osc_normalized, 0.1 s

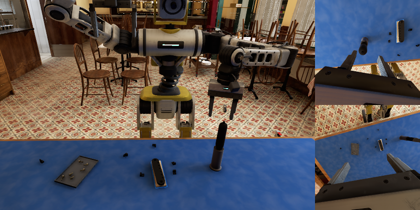R 346 -207 514, 0 0 -100, 0 100 0, 110. L 408 161 248, 4 -2 -100, -33 -94 0, 62. Base. Camera 1024 -98 588, -90 4 -44, 4 100 2

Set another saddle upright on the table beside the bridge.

[0.000, 0.000, 0.000, 0.000, 0.000, 0.000, -1.00, 0.002, 0.011, -0.010, 0.005, 0.007, -0.007, -0.13, 0.000, 0.000, 0.000]
